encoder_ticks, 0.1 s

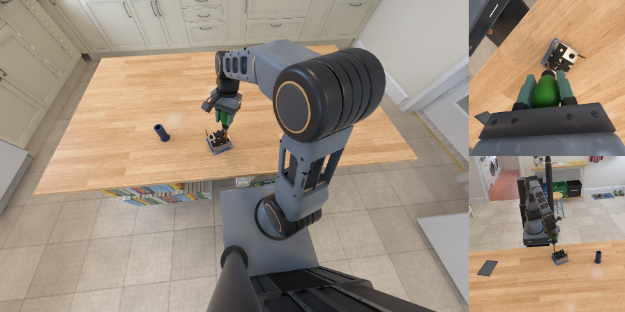R joints -18 12 108 12 72 44, 408 151 194, -23 14 -96, 51 86 1, 34. Torso joints 405. Base. Camera 4 159 653, 47 -5 -88, -11 -99 0
1845,2181,3272,2186,2862,2545,34,405,0,0,2048

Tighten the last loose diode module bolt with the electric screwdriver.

1844,2210,3229,2185,2875,2548,0,405,0,0,2048
